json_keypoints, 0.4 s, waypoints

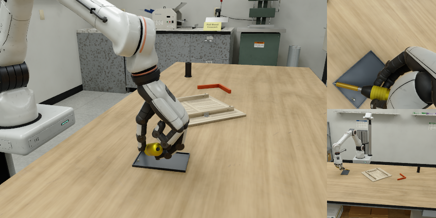R 639 -141 828, -38 -3 -92, 88 31 -37, 25, tips 21 44 176, 33 91 178, 9 90 178, -14 61 80, -31 59 73. Base. Camera 858 -742 1167, -28 90 -34, 96 29 -1
{"arm": {"points": [684.3, -137.0, 939.4, 619.0, -148.1, 836.8, 658.4, -134.2, 820.1], "thumb": [21.1, 44.2, 176.1], "index": [33.2, 91.1, 178.2], "middle": [9.0, 89.8, 178.4], "ring": [-14.2, 61.4, 79.7], "little": [-31.2, 58.9, 72.6]}, "base": [0.0, 0.0, 0.000]}

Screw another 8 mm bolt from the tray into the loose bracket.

{"arm": {"points": [681.3, -133.3, 936.1, 622.2, -141.2, 830.9, 648.8, -131.7, 819.6], "thumb": [24.7, 67.5, 169.3], "index": [31.6, 78.5, 174.7], "middle": [8.4, 77.2, 173.3], "ring": [-14.3, 61.7, 79.2], "little": [-30.6, 58.9, 72.8]}, "base": [-0.1, 0.0, 0.000]}
